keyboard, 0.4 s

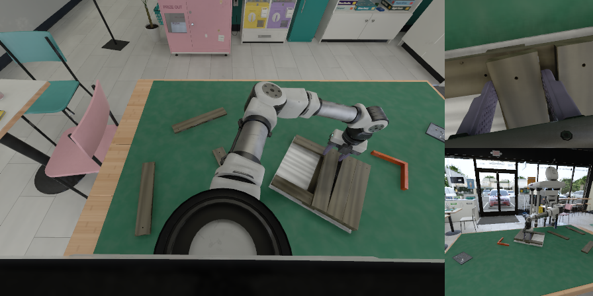R 465 627 362, 1 100 1, 87 0 -49, 51. Base. Camera 674, 0 85 53, 100 0 0

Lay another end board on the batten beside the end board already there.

> z15
